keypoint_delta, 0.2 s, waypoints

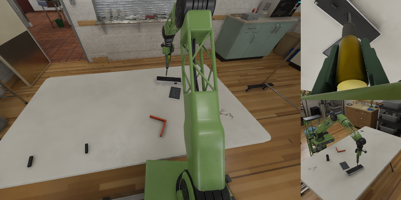R 164 532 949, 10 99 -9, 65 0 76, 34. Base. Head 2 48. Camera 747, 0 74 67, 100 0 0

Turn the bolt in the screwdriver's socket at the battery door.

R500499500523500525478500473 B500500500
